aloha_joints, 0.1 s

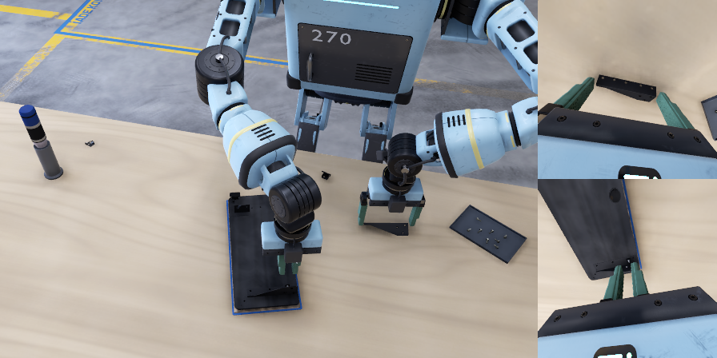R joints 100 3 -96 50 -96 78 30, 605 -45 86, 2 -2 -100, -30 95 -2, 15. L joints 107 33 -121 114 71 -61 100, 383 147 28, 0 -1 -100, -22 98 -1, 110. Torso joints 453. Base. Camera 1185 43 959, -67 -15 -72, -23 97 1
[1.859, 0.575, -2.114, 1.988, 1.235, -1.066, 1.739, 1.00, 1.738, 0.058, -1.671, 0.866, -1.679, 1.358, 0.525, 0.14, 0.453, 0.000, 0.000, 0.000]

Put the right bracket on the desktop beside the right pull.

[1.848, 0.572, -2.116, 1.979, 1.227, -1.061, 1.738, 1.00, 1.738, 0.058, -1.671, 0.865, -1.679, 1.358, 0.525, 0.14, 0.453, 0.000, 0.000, 0.000]
